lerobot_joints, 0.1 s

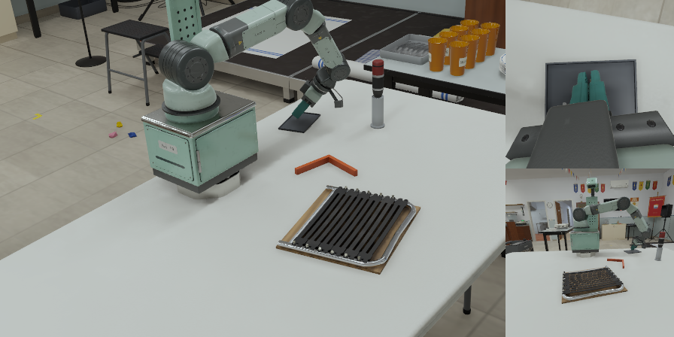R joints -76 73 10 73 26 60 -140, -48 482 34, -57 -26 -78, -40 92 -1, 6. Camera 1361 -1194 1006, -62 63 -47, 74 67 -8
{"j1.pos": -76.2, "j2.pos": 73.3, "j3.pos": 10.1, "j4.pos": 72.7, "j5.pos": 26.1, "j6.pos": 60.1, "j7.pos": -140.2, "grip.pos": 6}

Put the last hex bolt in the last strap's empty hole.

{"j1.pos": -75.0, "j2.pos": 69.4, "j3.pos": 7.6, "j4.pos": 76.3, "j5.pos": 25.5, "j6.pos": 59.5, "j7.pos": -136.1, "grip.pos": 4}
